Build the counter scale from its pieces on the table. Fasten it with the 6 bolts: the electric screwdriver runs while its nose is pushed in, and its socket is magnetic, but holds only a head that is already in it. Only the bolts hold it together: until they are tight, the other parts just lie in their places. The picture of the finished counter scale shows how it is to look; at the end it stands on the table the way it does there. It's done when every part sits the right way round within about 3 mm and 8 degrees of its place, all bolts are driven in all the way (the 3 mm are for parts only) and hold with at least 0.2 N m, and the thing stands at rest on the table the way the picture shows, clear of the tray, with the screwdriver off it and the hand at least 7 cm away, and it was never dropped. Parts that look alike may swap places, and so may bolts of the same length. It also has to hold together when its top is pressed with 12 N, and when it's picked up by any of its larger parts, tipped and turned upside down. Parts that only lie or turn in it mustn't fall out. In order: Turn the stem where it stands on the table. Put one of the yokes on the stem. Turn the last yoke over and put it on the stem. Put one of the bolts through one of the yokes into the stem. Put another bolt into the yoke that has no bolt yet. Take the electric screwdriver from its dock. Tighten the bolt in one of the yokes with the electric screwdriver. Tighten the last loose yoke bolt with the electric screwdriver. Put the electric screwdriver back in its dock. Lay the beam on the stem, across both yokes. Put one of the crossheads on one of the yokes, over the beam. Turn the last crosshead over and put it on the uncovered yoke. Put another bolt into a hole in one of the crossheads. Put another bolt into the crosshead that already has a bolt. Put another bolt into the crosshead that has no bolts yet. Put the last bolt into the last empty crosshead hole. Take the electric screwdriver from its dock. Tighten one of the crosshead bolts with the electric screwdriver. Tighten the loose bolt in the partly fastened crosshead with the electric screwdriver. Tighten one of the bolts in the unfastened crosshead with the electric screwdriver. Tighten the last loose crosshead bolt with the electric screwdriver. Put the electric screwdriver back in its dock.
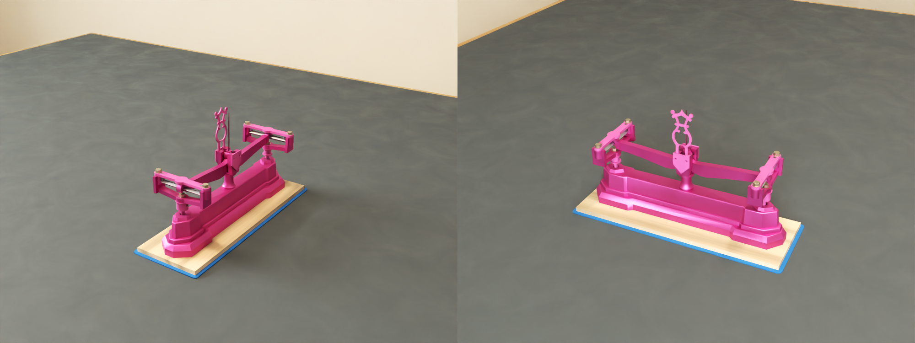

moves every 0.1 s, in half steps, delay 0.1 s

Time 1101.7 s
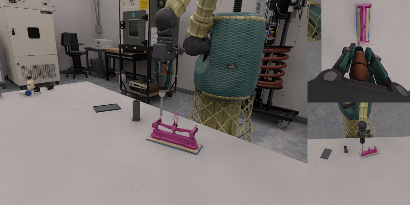C518 R507541455499600500429499430028e569394508

hold
R500500502
R502502501
hold
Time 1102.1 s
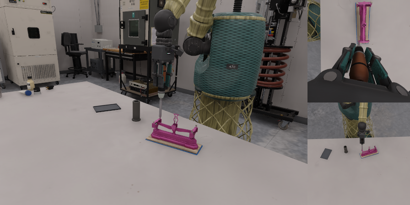C518 R506543456499600500429499430028e568395507

R500502500
R500500500500506500500
R500500502500520500500
R500498500500536500500e510504498
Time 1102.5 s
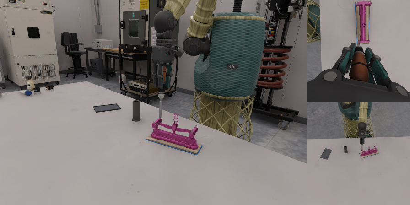C518 R506543456499600500424500435028e570396506

R502498500500552500500e504502499
R500498500498562500500e502500500
R500498502498566500500e500500500
R500498502500566500500e497500503
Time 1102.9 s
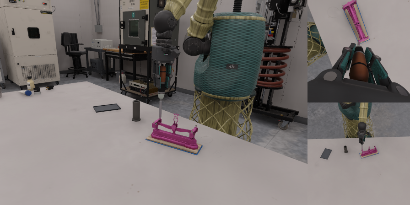C518 R506543456499600500403499474028e570396505

R502498500500566500500e500500502
R502498500500564500500e497498503
R500498500500558500500e496498501
R500498502500546498500e502502500
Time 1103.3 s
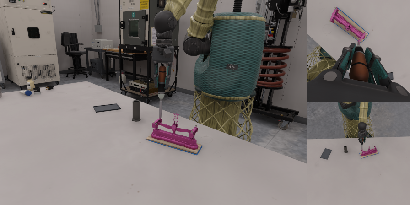C518 R506543456499600501403499523028e570396505

R500498500500532498500e502502500
R502500500500518500500
hold
hold
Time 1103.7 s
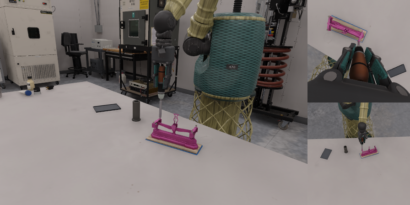C518 R506543456499600501407499538028e572397505

hold
hold
hold
hold
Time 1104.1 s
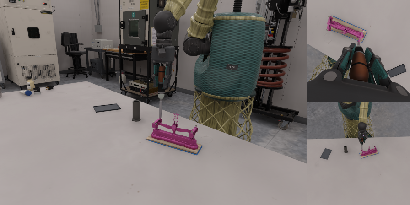C518 R506543456499600501407499538028e571397505

hold
hold
hold
hold
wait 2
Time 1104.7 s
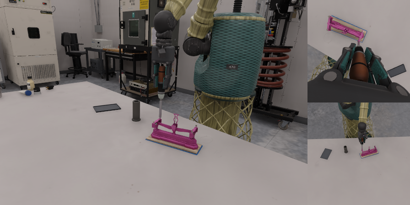C518 R506543456499600501407499537028e572397505

hold
hold
hold
hold
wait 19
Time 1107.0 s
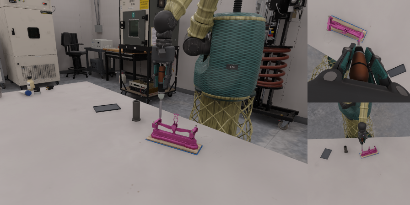C518 R506543456499600501407499537028e572397505

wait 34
Re488496503
R500502502
R500504502
R500506500
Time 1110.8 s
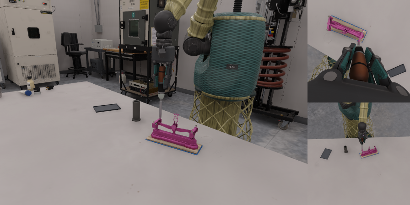C518 R506543456499600500407499537028e570396505

R502506500
R502506500
hold
R500506500
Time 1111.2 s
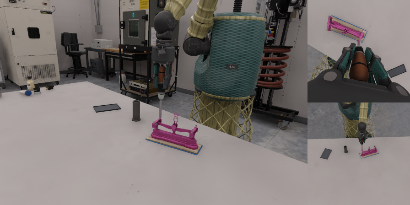C518 R506544456499600501407499537028e570397505

R500508500
hold
hold
hold
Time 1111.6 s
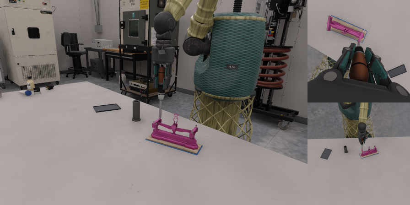C518 R506544456499600501407499537028e570397505

R502506500
hold
hold
hold
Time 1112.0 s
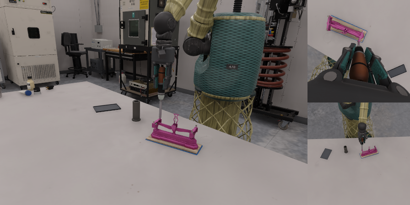C518 R506544456499600501407499537028e570397504

hold
R500506500
hold
hold
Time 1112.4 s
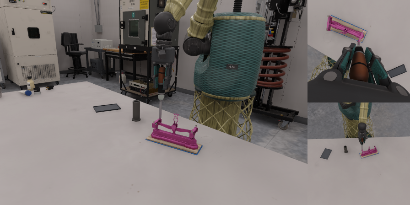C518 R506544456499600501407499537028e570397504

hold
hold
hold
R500506502
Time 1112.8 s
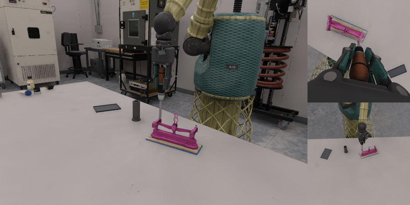C518 R506544456499600501407499537028e570397504

hold
hold
R502506500
hold
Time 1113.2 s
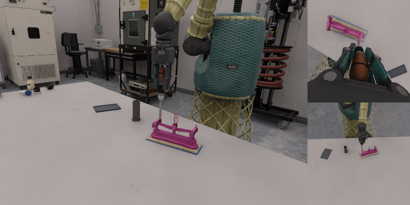C518 R506544456500600500407499537028e570397504

hold
hold
R500506500
hold
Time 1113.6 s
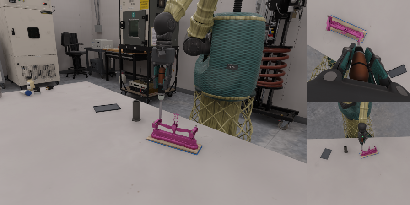C518 R506545456499600501407499537028e570397504

hold
hold
R500506500
hold
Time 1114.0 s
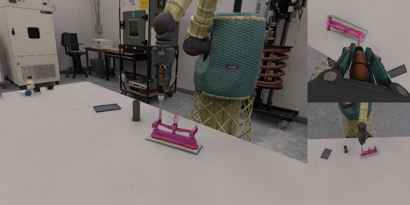C518 R506545456499600501407499537028e569397504

R500506500
hold
hold
hold
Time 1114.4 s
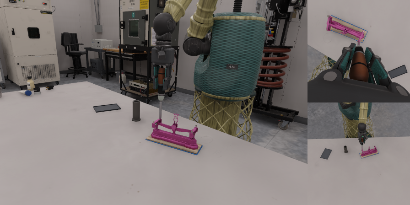C518 R506545456500600501407500537028e569397504

hold
hold
hold
hold
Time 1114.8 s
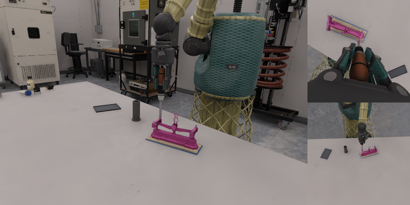C518 R506545456500600500407500537028e569397504

hold
hold
hold
hold
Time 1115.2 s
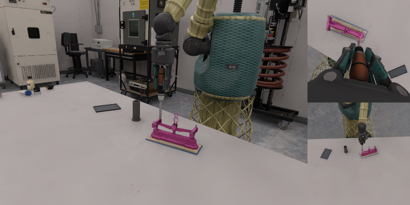C518 R506545456500600500407500537028e569397504

hold
hold
hold
hold
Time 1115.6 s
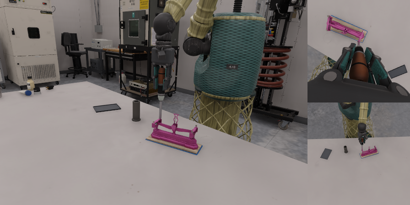C518 R506545456500600500407500537028e569397504

hold
hold
hold
hold
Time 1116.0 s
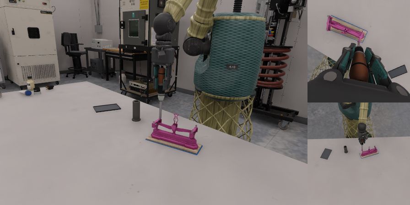C518 R506545456500600500407500537028e569397504

hold
hold
hold
hold
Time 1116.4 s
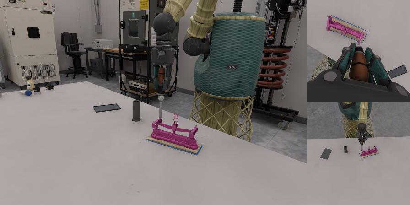C518 R506545456500600500407500537028e569397504

hold
hold
hold
hold
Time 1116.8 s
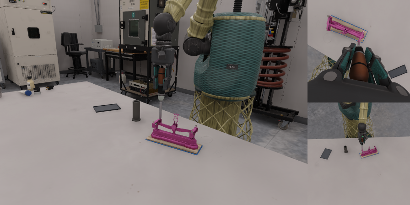C518 R506545456500600500407500537028e569397504

hold
hold
hold
hold
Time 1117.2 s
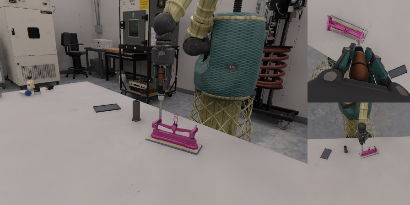C518 R506545456500600500407500537028e569397504

hold
hold
hold
hold
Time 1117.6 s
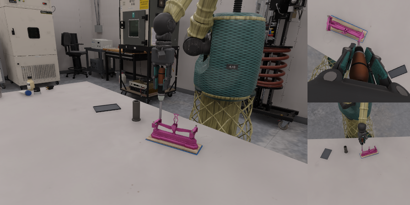C518 R506545456500600500407500537028e569397504

hold
hold
hold
hold
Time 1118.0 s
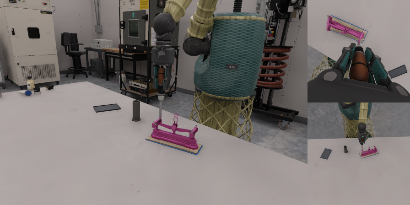C518 R506545456500600500407500537028e569397504

hold
hold
hold
hold
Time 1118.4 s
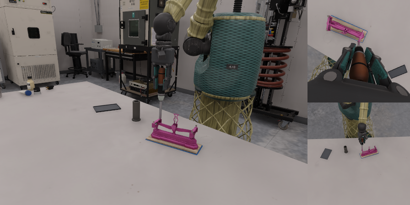C518 R506545456500600500407500537028e569397504

hold
hold
hold
hold
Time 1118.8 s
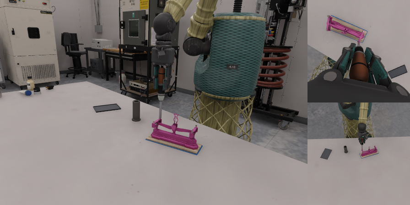C518 R506545456500600500407500537028e569397504

hold
hold
hold
hold
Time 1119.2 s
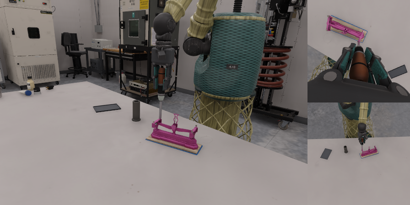C518 R506545456500600500407500537028e569397504

hold
hold
hold
hold
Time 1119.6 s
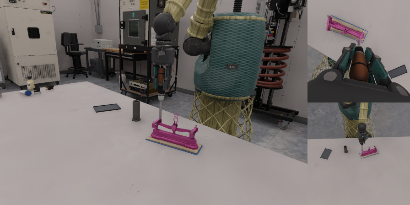C518 R506545456500600500407500537028e569397504

hold
hold
hold
hold
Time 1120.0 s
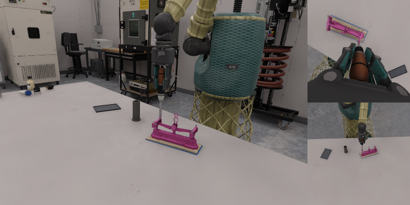C518 R506545456500600500407500537028e569397504

hold
hold
hold
hold
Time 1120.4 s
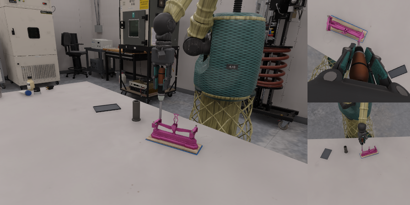C518 R506545456500600500407500537028e569397504

hold
hold
hold
hold
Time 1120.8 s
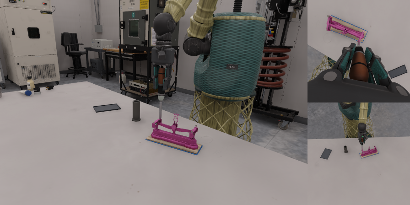C518 R506545456500600500407500537028e569397504

hold
hold
R500504502
R500502500
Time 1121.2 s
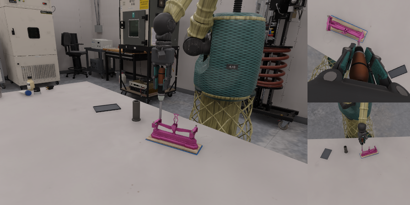C518 R506545456500600500407500537028e569397504

R500498500
R500494500
R500490500
R500482498
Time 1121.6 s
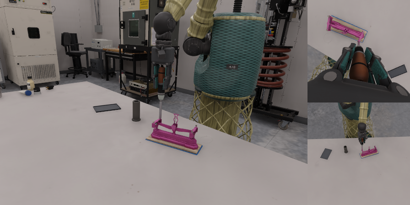C518 R506544456500600501407500537028e570397505

R496472493e505494511
R489470482
R481476466500500498500
R477486448e484512477
